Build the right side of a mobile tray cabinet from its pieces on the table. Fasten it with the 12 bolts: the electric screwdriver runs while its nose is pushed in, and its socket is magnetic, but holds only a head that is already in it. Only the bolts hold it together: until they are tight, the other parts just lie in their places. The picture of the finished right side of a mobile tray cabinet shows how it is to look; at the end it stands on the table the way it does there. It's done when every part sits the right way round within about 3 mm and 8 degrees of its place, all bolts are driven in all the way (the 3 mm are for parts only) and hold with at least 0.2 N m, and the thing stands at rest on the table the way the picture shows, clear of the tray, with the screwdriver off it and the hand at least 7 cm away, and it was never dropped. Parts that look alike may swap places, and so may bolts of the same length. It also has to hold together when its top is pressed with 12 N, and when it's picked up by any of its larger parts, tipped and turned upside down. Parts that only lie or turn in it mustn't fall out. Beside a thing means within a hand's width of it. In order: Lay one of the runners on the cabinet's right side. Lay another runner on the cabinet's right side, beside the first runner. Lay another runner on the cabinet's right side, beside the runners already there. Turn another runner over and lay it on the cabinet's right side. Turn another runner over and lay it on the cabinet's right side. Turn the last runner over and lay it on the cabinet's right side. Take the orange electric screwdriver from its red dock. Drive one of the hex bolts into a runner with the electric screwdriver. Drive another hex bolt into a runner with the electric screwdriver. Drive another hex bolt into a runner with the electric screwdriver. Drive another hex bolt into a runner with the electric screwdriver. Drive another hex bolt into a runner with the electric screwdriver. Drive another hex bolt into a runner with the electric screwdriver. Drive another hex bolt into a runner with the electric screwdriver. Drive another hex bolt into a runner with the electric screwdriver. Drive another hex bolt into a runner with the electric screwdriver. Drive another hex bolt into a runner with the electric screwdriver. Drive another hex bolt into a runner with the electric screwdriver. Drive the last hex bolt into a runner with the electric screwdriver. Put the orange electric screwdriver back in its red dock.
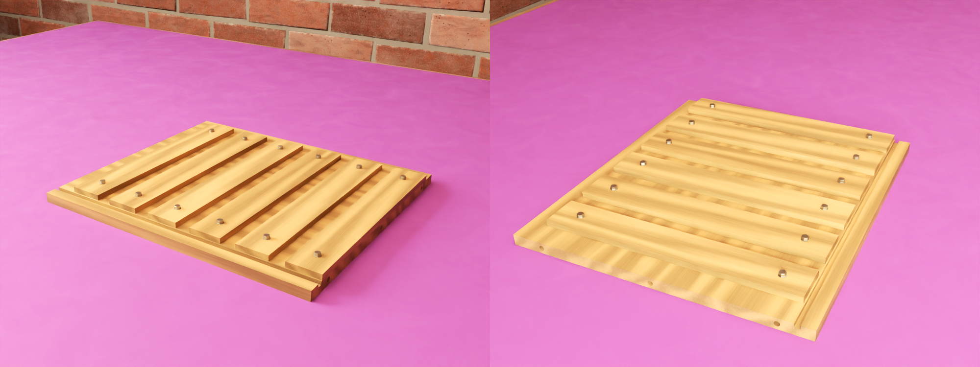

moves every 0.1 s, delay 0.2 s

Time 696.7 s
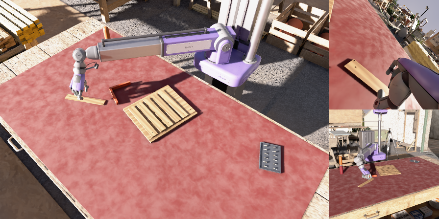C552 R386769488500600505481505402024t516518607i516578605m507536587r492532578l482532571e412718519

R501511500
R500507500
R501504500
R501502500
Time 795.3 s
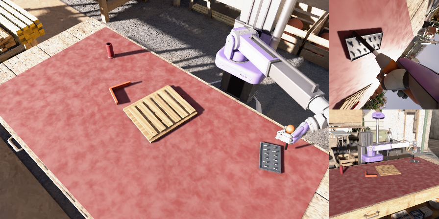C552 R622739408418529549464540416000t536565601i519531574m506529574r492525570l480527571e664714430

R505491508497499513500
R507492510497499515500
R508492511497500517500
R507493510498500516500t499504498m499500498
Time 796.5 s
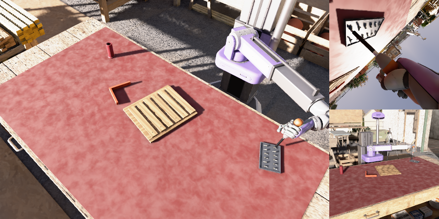C552 R625734414412497547453517414000t536565602i519531574m505529574r492525570l480527571e673728438

Rm500499498
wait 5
Rt498505497
R498500500
R497501500
R497502500i501500479m500500499
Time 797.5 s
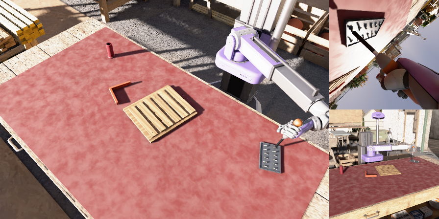C552 R625735414412497547453517414000t536565602i519531574m506529574r492525570l480527571e673729438

R498501501
R498501501
hold
hold
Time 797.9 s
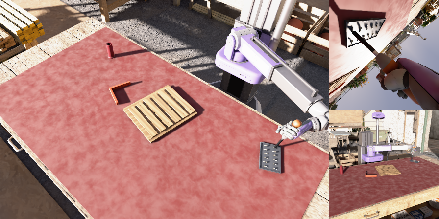C552 R624736414412497547453517414000t536565602i519531574m506529574r492525570l480527571e672730437

R499499501
hold
hold
hold
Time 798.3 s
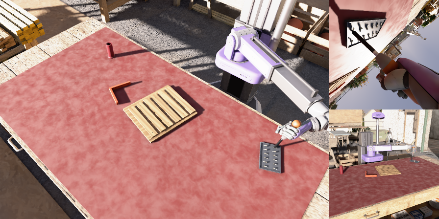C552 R624736414412497547453517414000t536565602i519531574m506529574r492525570l480527571e672730437

hold
Rr500503483
hold
Rm500501498
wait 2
R500499500
hold
R500499501
Rm500500499
R500499501
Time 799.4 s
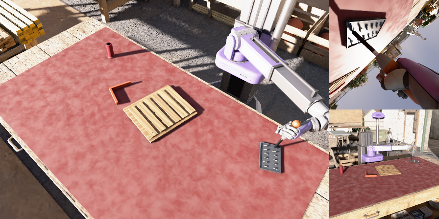C552 R624736413412497547453517414000t536565602i519531574m506529574r492525570l480527571e672730437

R502499501499497500500
R504499500499491500500
R505499500500487499500m500499498
R505499500500485499500
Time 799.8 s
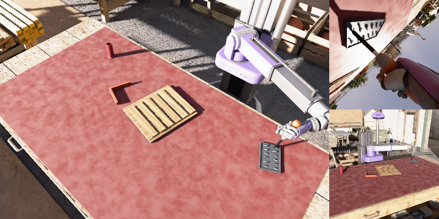C552 R625736413411497545455517412000t536565602i519531574m506529574r492525570l480527571e672730440

R504499501500488499500
R502499503500491500500
R501499503500493500500
R500499503500494499500
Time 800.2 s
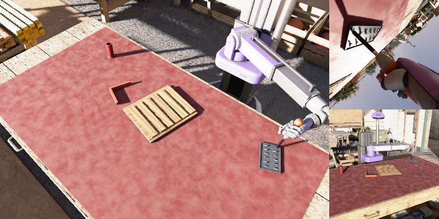C552 R626736413405497530470517406000t536565602i519531574m506529574r492525570l480527571e672730447

R500499502500494499500
R501498501500494499500r499503484
R502499501
R502499501500498500500
